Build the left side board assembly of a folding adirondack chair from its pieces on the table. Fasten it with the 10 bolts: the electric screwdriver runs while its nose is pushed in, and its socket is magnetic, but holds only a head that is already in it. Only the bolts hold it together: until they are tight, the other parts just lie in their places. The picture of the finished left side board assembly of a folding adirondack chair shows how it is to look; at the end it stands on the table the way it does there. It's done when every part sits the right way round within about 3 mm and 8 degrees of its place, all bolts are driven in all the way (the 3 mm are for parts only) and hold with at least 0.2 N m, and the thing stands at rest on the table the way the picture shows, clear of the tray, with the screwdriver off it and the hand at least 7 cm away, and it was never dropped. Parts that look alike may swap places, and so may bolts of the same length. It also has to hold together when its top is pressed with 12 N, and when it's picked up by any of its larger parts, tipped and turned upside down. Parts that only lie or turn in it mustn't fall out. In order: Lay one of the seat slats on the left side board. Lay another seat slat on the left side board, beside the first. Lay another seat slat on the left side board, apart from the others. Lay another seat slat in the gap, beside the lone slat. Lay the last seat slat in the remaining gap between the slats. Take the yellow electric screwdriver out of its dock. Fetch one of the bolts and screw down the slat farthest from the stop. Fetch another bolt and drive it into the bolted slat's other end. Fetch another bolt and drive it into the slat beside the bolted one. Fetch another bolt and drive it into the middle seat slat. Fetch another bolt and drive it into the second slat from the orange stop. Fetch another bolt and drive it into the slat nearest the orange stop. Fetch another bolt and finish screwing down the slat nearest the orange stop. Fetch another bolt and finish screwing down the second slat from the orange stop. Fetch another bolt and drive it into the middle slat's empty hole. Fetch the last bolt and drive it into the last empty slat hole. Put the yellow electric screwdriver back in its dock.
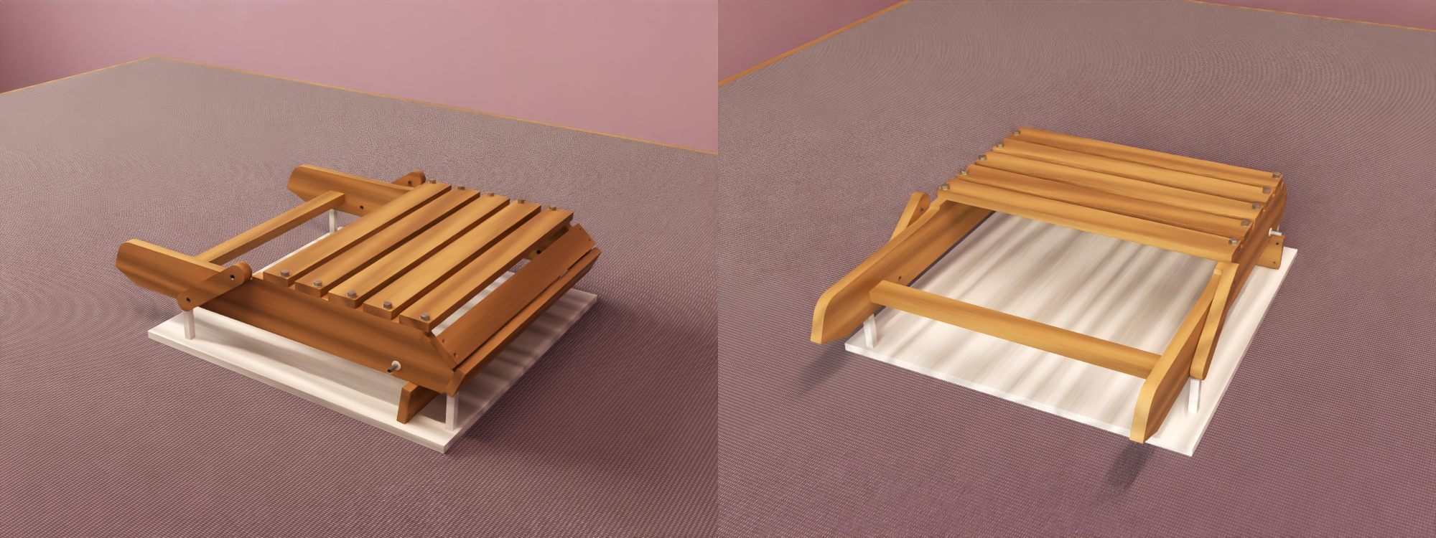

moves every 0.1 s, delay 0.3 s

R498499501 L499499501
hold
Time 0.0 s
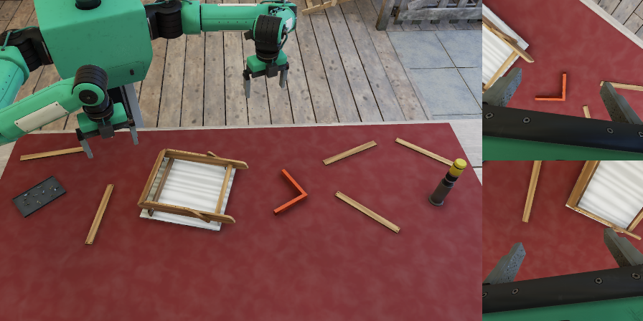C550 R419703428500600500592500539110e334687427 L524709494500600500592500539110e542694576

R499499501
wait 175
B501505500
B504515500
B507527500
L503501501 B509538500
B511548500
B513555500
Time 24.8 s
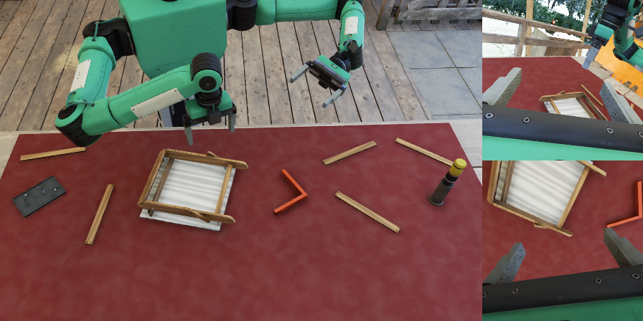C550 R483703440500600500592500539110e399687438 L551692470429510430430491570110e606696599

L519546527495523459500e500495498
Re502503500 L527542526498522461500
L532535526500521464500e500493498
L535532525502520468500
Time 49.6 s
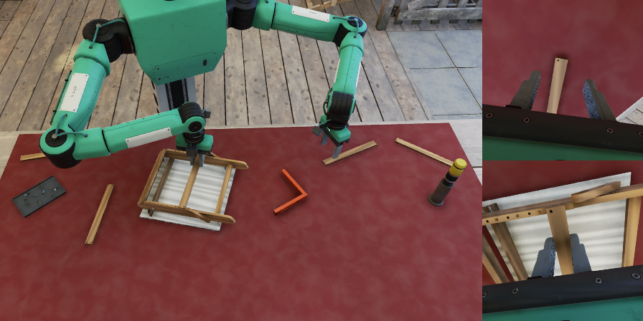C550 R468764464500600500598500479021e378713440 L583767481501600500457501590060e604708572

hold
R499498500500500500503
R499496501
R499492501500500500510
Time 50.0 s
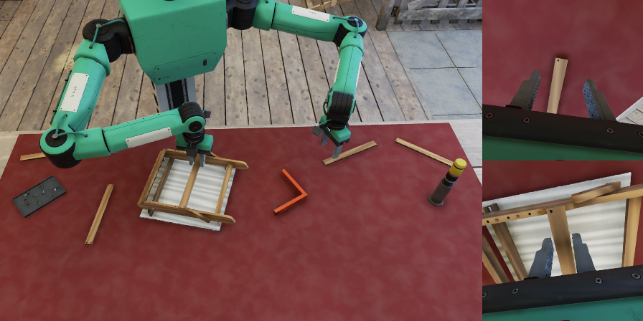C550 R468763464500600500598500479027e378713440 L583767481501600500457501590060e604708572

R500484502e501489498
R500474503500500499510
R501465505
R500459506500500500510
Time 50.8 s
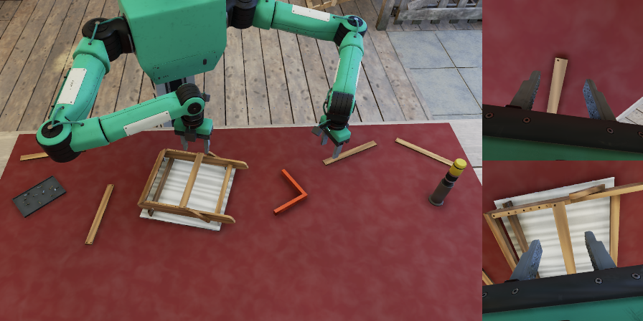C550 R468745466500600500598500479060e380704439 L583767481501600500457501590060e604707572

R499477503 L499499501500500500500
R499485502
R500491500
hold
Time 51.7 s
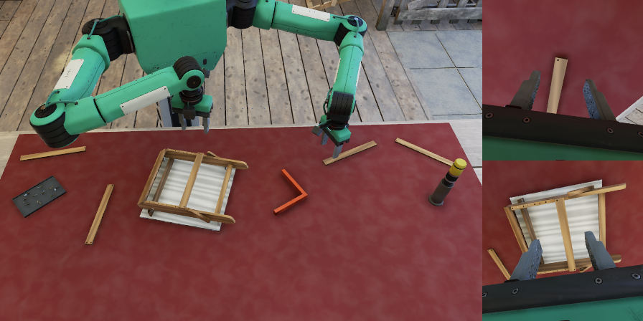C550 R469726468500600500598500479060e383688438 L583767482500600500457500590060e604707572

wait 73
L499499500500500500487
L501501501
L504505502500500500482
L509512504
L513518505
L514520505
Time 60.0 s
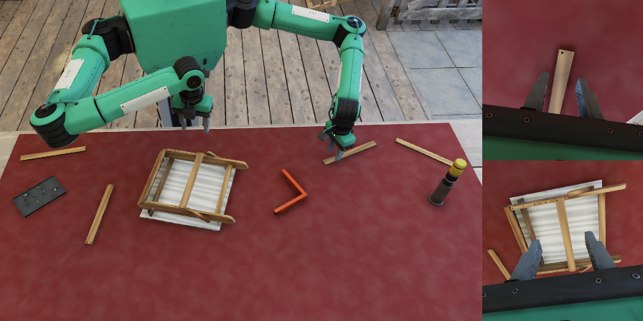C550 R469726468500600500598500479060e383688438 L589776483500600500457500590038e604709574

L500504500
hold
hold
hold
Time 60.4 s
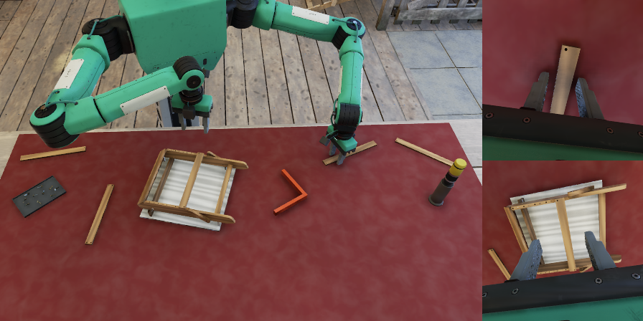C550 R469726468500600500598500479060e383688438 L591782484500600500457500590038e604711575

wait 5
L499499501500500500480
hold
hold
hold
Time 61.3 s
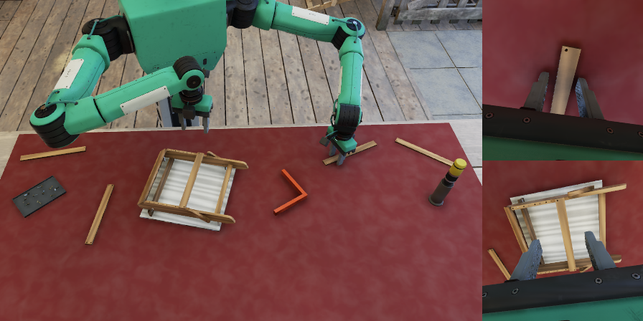C550 R469726468500600500598500479060e383688438 L591782484500600500457500590038e604711575

hold
L499499500500500500496
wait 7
R497500500 L498496501
R492503500 L498490501
R484506499 L497482500500501500500
R475509496500499500500 L492475499500504500500
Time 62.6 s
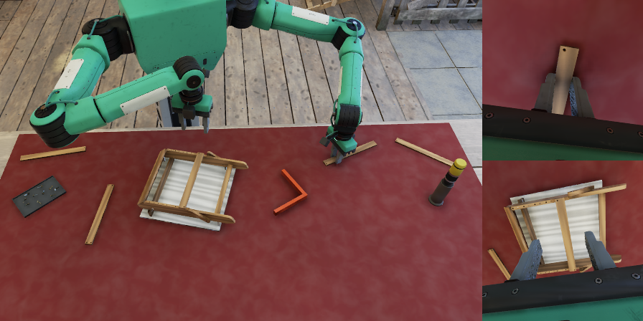C550 R469726468500600500598500479060e383688438 L591782484500600500457500590021e604711575

R468513494 L485471499500507499500
R462517494500499500500 L476469498500511500500
R458519494500498500500 L468469496500515500500
R456519493e450509516 L461473495501519500500
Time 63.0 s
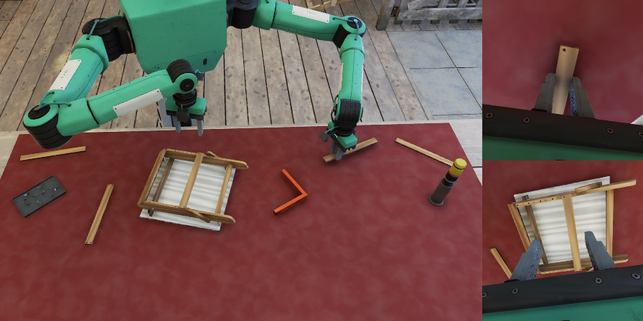C550 R463728467500600500598500479060e376690439 L590775484500600500460500592021e604709575

R456519493500499500500 L456476495501521500500e498495478
R456518494500499500500 L454476495500521500500
R456518495500498500500 L455474494500521500500
R456519495 L455478495501522500500
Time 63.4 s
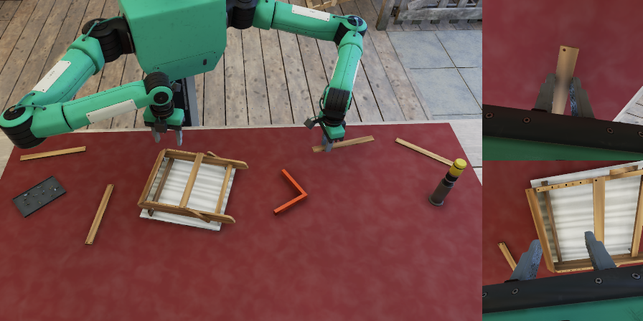C550 R445737464500600500598500482060e355694444 L577763482500600500481500598021e604707571

R456518493500499501500 L455479494500523500500
R456518493500498501500 L454480494500523501500
R456518494 L453481494500523501500
R457518494500499500500 L453484493500523500500
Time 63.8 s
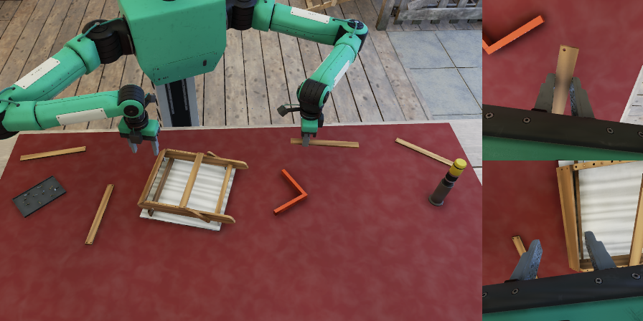C550 R426745461500600501599500484060e333698456 L557753479501600500514500599021e602704560

R459518493499499500500 L452487493500523500500
R463520494499499500500 L451491493500524500500e480495462
R470520495500499500500 L451494494500524500500
R478520498500499501500 L451497496500524501500
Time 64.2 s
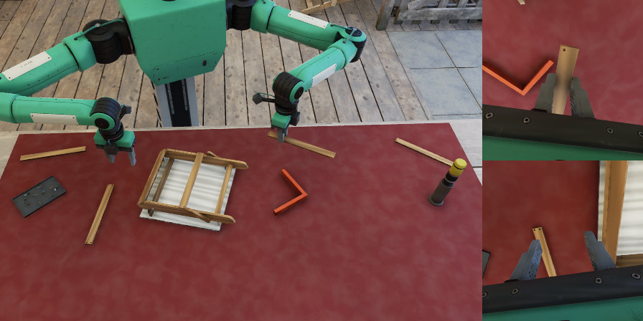C550 R407754458500600501599500486060e315698473 L536745476501600500548500588021e597703545

R486517500 L451499496500524501500
R494511500 L451500494500524500500
R499507501 L450502494500524500500
L449504494499524501500
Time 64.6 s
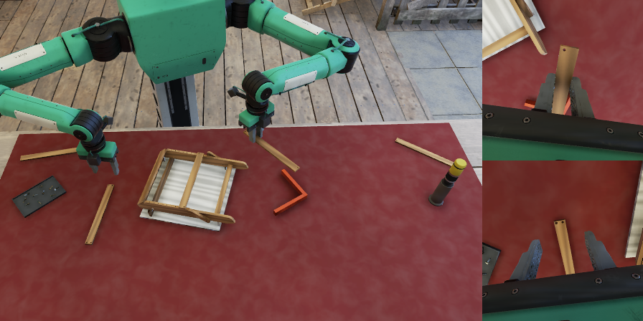C550 R393763455500600501599500488060e306695485 L514742473501600500577499564021e587701528

L450505494499524501500
L451507494500524500500
L453509493500523500500
L455511494499522501500
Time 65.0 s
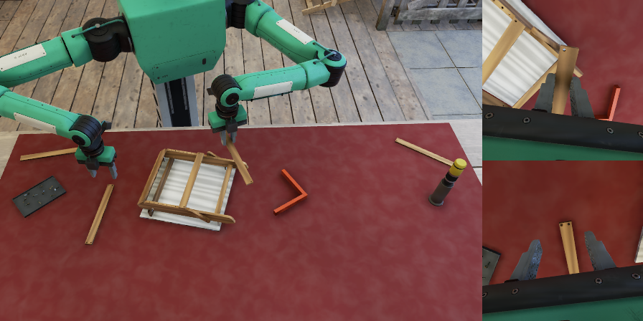C550 R391767455500600501599500488060e306695486 L492743470500600500595500531021e573702512

L461514496499519501500
L470518497500515501500
L480520498500510501500
L489521500499505500500
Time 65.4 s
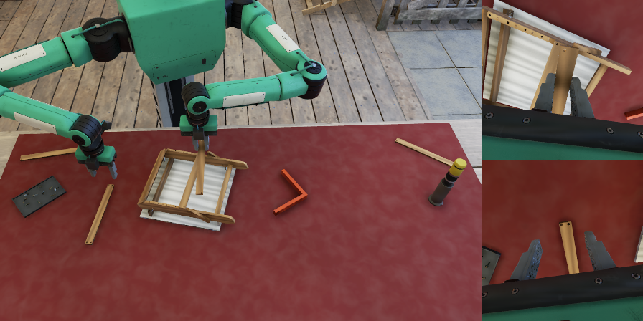C550 R391767455500600501599500488060e306695486 L470748467500600500600500496021e556703500

L496518500499502500500
L499513501
L500507501
hold
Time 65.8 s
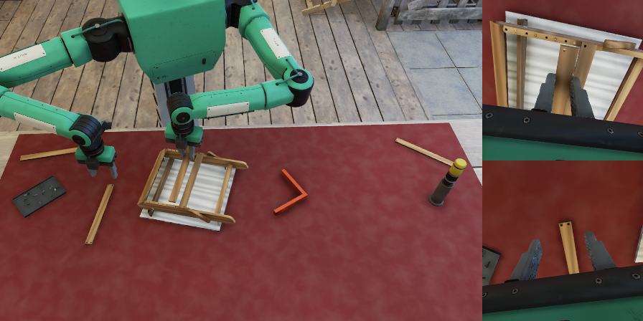C550 R391767455500600501599500488060e306695486 L460757465500600500598500480021e548707497

L501500502
hold
hold
hold
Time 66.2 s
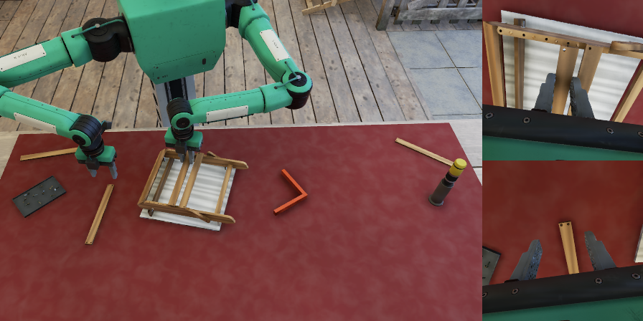C550 R391767455500600500599500488060e306695486 L460761465500600500598500479021e547710497

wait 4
L501500501
L502501502
L503502502
L502502502
L502501502
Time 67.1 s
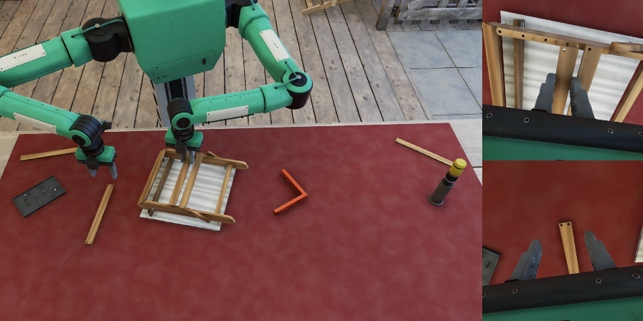C550 R391767455500600501599500488060e306695486 L460761465500600500598500479021e548710497

L501501502
hold
hold
hold
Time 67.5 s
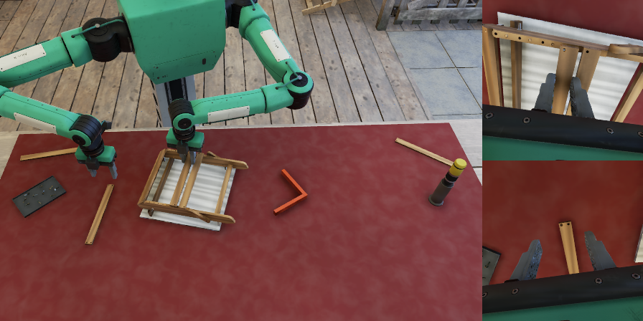C550 R391767455500600501599500488060e306695486 L461762466500600500598500479021e548710498

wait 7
L501499501
L502499502
hold
L500499501500501500500
L500499501
hold
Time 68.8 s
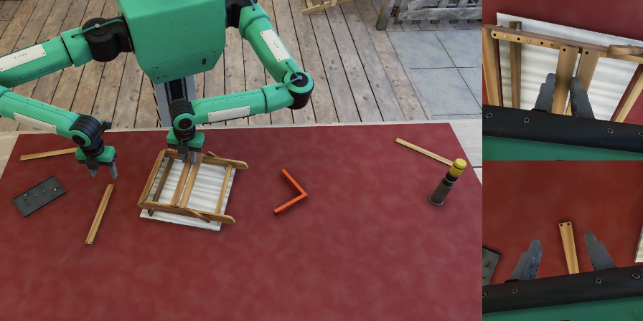C550 R391767455500600501599500488060e306695486 L461762466500600500598500479021e549710498

hold
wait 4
L500499501500500500515
L500499501500500500506
hold
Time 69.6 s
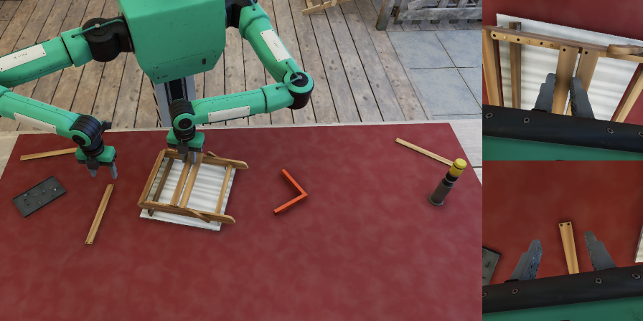C550 R391767455500600501599500488060e306695486 L461762466500600500598500478021e549710498

hold
L501499501500500501503
L501496502
L501491502500500500510
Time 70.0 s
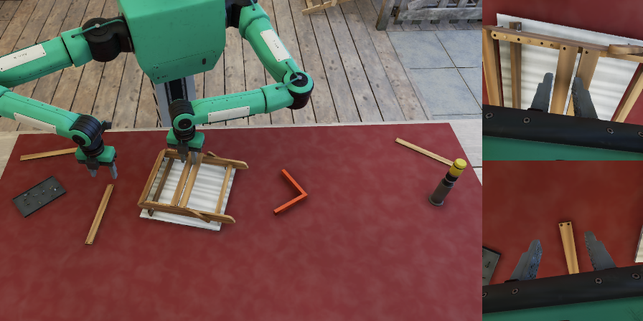C550 R391767455500600501599500488060e306695486 L461762466500600500598500478027e548710498

L500483502
L500474503500500500510
L501464505
L502458506500500500510
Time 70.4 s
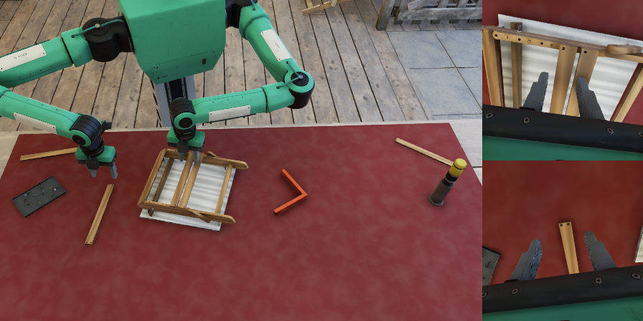C550 R391767455500600501599500488060e306695486 L462761466500600501598501478040e549710498

L502454507
L502454507e501464498
L501458506e501461499
Re500500500 L501466505
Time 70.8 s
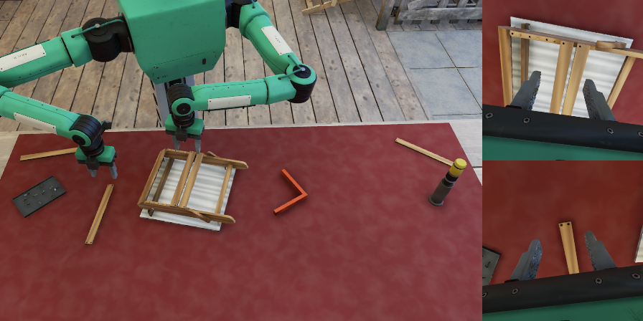C550 R391767455500600501599500488060e306695486 L462746467500600500598500478060e549702497

L501477504
L501487503
L501493502
L501498502
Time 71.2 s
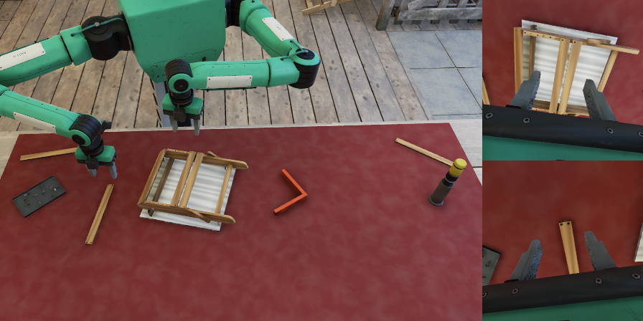C550 R391767455500600500599500488060e306695486 L462728470500600500598500478060e550688496

hold
hold
hold
hold
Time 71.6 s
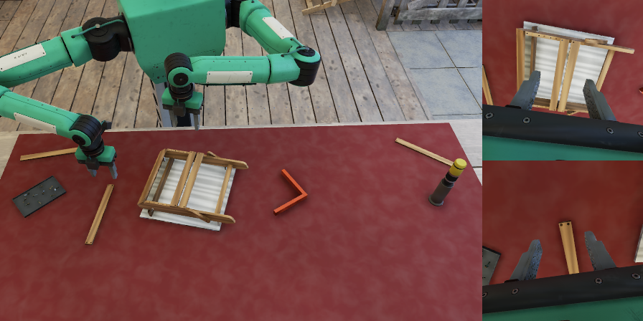C550 R391767455500600500599500488060e306695486 L462725470500600501598500478060e550686496

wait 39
R500499501500500500488
R500503498
R500507495500500500479
R500513490
R500518485
R500521483
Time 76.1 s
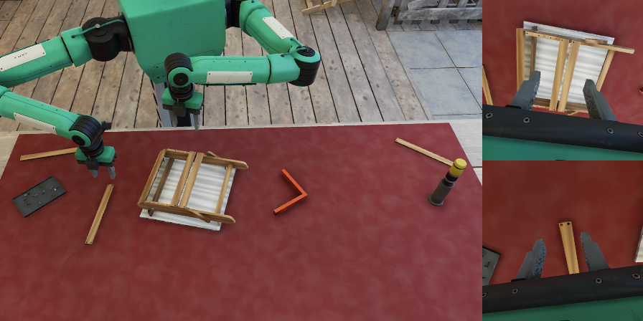C550 R391768455500600501599500488048e306696486 L462725470500600501598500478060e550686496

R500522484
R500518489
R500512494
R500506497
